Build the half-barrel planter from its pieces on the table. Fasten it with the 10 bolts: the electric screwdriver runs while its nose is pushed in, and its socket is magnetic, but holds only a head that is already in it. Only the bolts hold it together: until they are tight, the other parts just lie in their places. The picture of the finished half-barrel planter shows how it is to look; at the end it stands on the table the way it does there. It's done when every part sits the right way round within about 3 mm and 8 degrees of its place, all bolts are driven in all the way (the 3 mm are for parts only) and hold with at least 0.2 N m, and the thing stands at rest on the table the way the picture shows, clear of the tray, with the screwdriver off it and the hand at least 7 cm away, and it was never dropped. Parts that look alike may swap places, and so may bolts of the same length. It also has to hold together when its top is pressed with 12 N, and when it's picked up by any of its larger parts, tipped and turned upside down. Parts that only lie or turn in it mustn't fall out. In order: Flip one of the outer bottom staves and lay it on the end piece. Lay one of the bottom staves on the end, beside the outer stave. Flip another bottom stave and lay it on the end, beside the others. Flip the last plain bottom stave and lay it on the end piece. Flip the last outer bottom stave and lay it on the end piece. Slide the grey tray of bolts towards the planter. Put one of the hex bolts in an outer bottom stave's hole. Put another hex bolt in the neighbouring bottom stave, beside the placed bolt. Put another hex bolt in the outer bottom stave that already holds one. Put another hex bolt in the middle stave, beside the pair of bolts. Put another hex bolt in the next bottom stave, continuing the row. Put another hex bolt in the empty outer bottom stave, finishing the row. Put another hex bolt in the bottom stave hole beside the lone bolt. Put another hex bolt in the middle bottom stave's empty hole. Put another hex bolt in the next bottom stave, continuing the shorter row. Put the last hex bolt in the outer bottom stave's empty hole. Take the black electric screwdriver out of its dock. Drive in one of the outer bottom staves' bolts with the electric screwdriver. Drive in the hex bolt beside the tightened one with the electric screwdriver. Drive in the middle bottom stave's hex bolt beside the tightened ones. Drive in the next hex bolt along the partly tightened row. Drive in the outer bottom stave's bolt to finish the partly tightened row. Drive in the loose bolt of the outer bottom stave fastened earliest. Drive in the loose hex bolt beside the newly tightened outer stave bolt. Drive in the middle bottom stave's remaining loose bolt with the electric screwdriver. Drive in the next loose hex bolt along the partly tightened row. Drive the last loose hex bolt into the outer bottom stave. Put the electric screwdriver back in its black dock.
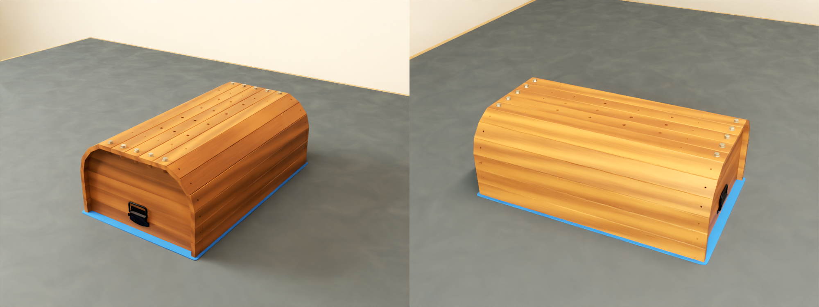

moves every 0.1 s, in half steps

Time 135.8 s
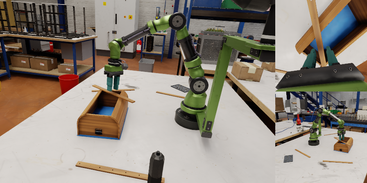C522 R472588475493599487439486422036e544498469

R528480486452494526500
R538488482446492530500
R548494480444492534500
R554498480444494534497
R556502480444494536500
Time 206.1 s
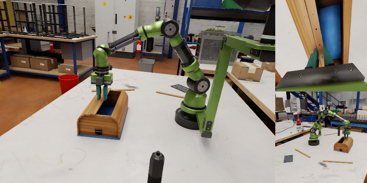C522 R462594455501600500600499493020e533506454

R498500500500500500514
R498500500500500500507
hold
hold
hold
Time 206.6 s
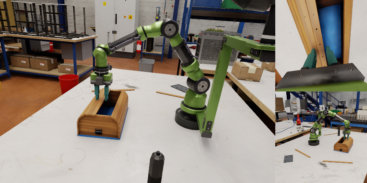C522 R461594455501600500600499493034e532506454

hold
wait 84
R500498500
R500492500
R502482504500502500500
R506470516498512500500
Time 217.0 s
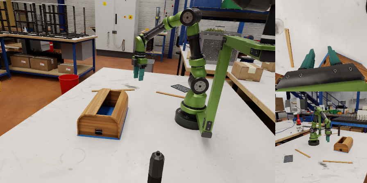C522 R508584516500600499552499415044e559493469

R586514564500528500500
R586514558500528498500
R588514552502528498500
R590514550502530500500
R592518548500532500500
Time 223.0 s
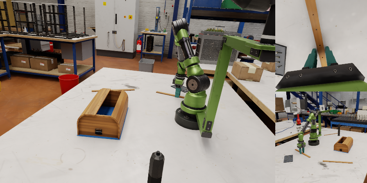C522 R577622547500600500462500408030e554505502

hold
hold
hold
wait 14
R500496500
R498492500e494498494
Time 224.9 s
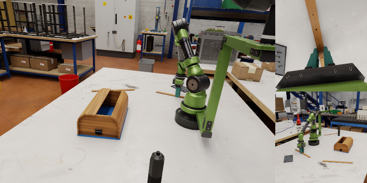C522 R577621547500600500462500408020e554505502

R496480500
R490462498
R478446498500504500500
R462436494500506500500
R446434490500506500500
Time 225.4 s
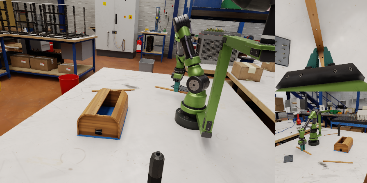C522 R572610546500600500460500408020e554500491

R430438486498506500500
R420446482498508500500
R414454476500508500500e502486448
R410460470500506500500
R406466466500504500500
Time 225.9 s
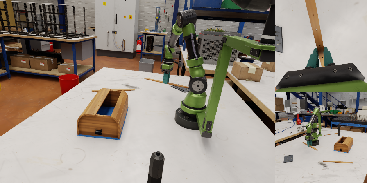C522 R550595541501600500454500411020e555495476

R406470462498504502500
R408474458498506502500
R410476456500506500500
R412480454500506500500
R414482450500504502500
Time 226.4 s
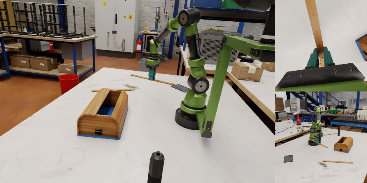C522 R525588529501600500449501414020e556494468

R416482444500504502500e486504474
R416482442500504502500
R420486438498504500500
R422490436498506500500
R422492434
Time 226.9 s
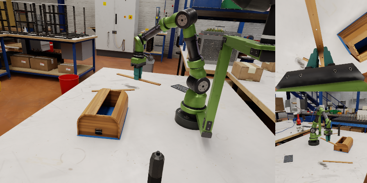C522 R502584513500600500445500416020e551495461

R424492430500504502500
R428494428500506500500
R432498426500506500500
R436502420500506502500
R440506420500506502500e474518462
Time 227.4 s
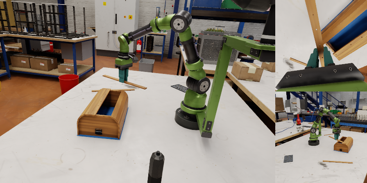C522 R482583493500600500441500419020e544499453

R446516422500506500500
R454526434500506500500
R466534450
R480536468498502502500
R490530484498502502500
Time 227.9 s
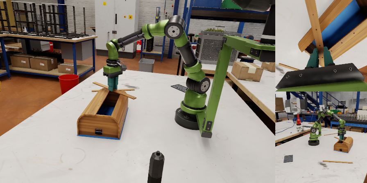C522 R471590477500600500438500422020e537505445

R498522496500502500500
R500512500
hold
R500502502
hold
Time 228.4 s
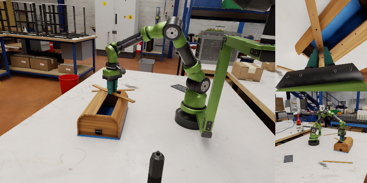C522 R471593476500600500437500422020e536506445

R500500500
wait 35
R500500500500500500516
hold
hold
hold
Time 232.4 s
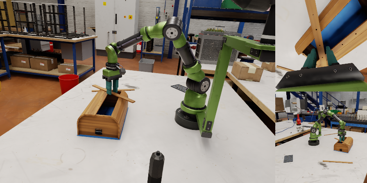C522 R471593476500600500437500422036e535506445

R500498500
R500492500
R502486500498502500500
R502478498494512504500
R502474498490522506500
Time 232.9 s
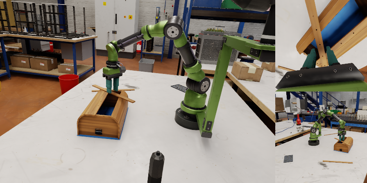C522 R471590476499600498434498425036e537504445

R506476496484536508500
R508480494478550510490
R510486492472556510500
R514490492470558508500e526484510
R516494492468560506500
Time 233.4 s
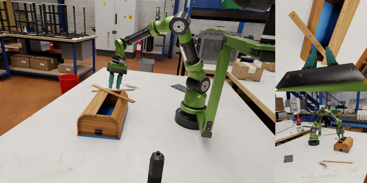C522 R474585474485597480409479464026e544500449

R518496490464558504500
R522496492462556502500
R524496492460554498500
R526498490458552496500
R528500490458552494500e516492512
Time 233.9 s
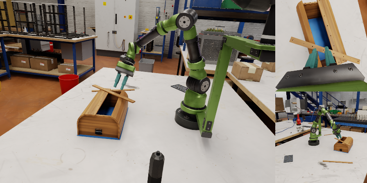C522 R480585472468585459406477525026e551496454

R530500490456550490500
R530502490454546488500
R530502490452544486500
R530504490450544484500
R530504490448540482500
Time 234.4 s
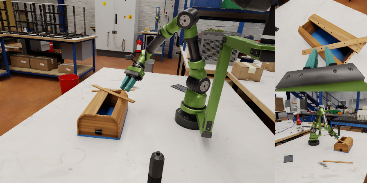C522 R488585469454567442427509568026e552495457

R532504490446536482500
R532506492444534480500
R530508492444532478500
R528508492444528476500
R526508490442524474500
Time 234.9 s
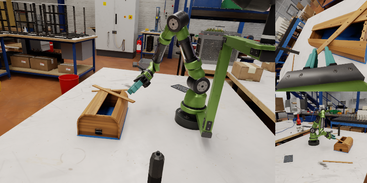C522 R496587467444543429458559569026e542499463

R524508490442520474500
R522510490442518474500
R518510490440514472500
R514510490440512472500
R510512490444508474500
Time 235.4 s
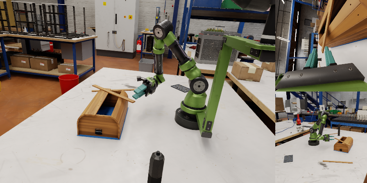C522 R502589464438515423487595529026e529510478

R506516486452504478500
R498516482466502484500
R492514480480502490500
R490508482490502496500
R492504488
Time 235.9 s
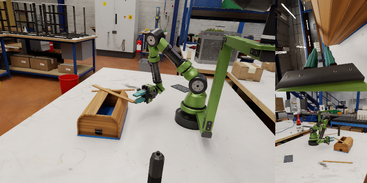C522 R501593459437500422500600500026e522519485

R496502494
hold
hold
hold
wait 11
R498500498
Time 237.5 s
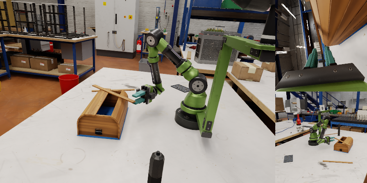C522 R500593458437500422500600500026e521519484

R494500494
R488500488
R484500480
R482500474
R486500478
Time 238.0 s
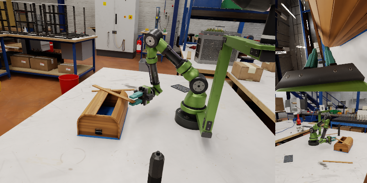C522 R497593454437500422500600500026e520519479

R490500486
hold
hold
R500500500500500500474
hold
hold
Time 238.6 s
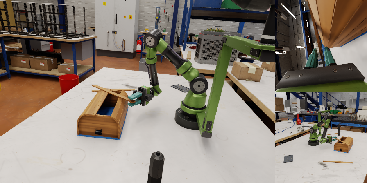C522 R496593452437500422500600500018e519519477

hold
hold
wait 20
R502498500
R502492500
R498482502506500504500
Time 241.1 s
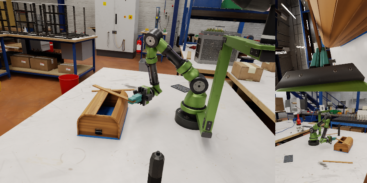C522 R496592452437500422500600500006e520518476

R494470504514500510500e524468468
R488462506524498518500
R480462508536498528500
R468468512544498538500
R460476516550498542500
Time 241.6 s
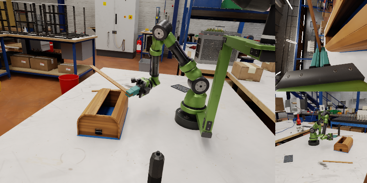C522 R491584454437508422479594527006e529508466

R454480520550498544500
R450484526550496546500
R446488530550496548500
R444488534550496548500
R444490538548496548500
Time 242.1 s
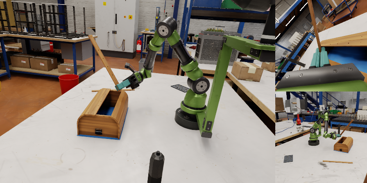C522 R477579462435517426443554563006e532505463

R444494544546496550500
R446498550546496550500e476520514
R448498552548496550500
R452498552548498550500
R456502554546498550500
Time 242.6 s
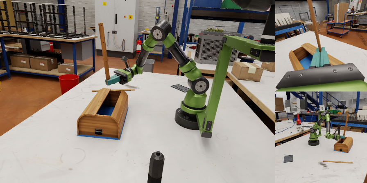C522 R463578475430517431429490570006e526510468

R456504554546500550500
R458506552546500550500
R460506552548502550500
R464508552548502548500
R470508548548504548500e482528524
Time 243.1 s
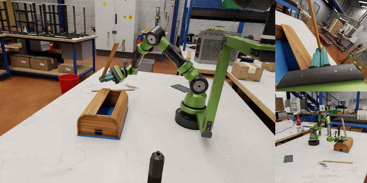C522 R451580490423512438448432551006e521517478

R474510544548506548500
R476512540548506548500
R478516538550508546500
R484520534544508542500
R488528526536506534500
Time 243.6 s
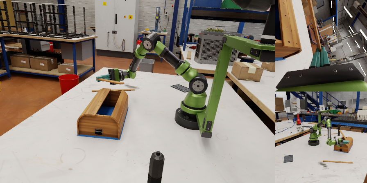C522 R445584501416503446488402514006e517525485

R490534518526506524500
R494536510514504514500
R498532506506502506500
R500522500
R500514500
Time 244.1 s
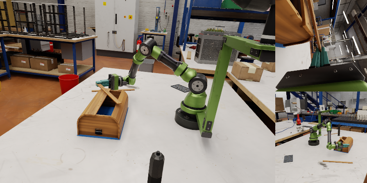C522 R444592503414499449501400500006e515532490

R500508500500500498500
hold
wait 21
R500500500500500500518
hold
hold
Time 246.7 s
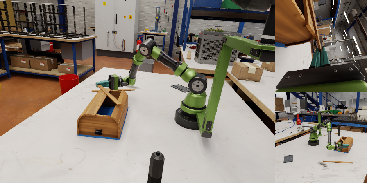C522 R444593503414500449500400500006e514532490

hold
hold
hold
hold
R504500502
R510500506
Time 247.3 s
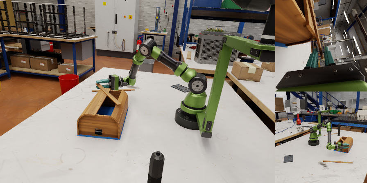C522 R444593504414500449500400500024e515532490

R518498512502500500500
R528496516508498500500e508492506
R530490514520496502500
R526486508532494502512
R520484502546490502500
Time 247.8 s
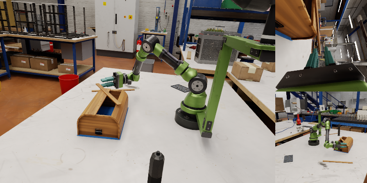C522 R451591507416509447501402481024e517528490

R510484494558486502500
R506486488564482502500
R506486486564480502500
R506488484562476502500e514466456
R506490480560472502500
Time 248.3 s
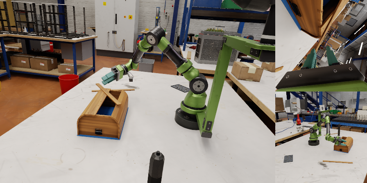C522 R453587503426541446512429430036e522517480

R506490478558468504500
R508488478556464504500
R508488476556462502500
R506490474554460502500
R508490472550458502500e516482462
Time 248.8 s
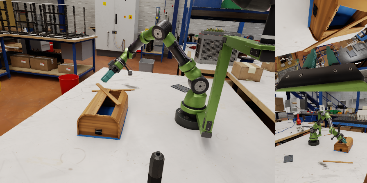C522 R455584497444567451543473414036e528509471

R510490472548456502500
R510490472548454500500
R510492472546452500500
R510492470542448500500
R510492470540446498500
